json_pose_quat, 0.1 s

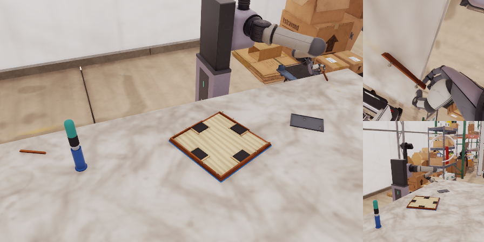R 502 -243 6, 84 -54 -2, 3 8 -100, 11, tips 15 23 91, 15 56 91, 5 36 61, -8 34 53. Base. Camera -857 -1492 914, 27 74 -61, 94 -35 0
{"arm": {"position": [0.502, -0.243, 0.006], "rotation": [0.362, -0.316, 0.640, -0.600], "gripper": 0.011, "thumb": [0.015, 0.023, 0.091], "index": [0.015, 0.056, 0.091], "middle": [0.005, 0.036, 0.061], "ring": [-0.008, 0.034, 0.053]}, "base": [0.000, 0.000, 0.000]}

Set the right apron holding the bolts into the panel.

{"arm": {"thumb": [0.015, 0.022, 0.091], "index": [0.014, 0.056, 0.091], "middle": [0.005, 0.037, 0.062], "ring": [-0.009, 0.034, 0.055]}}
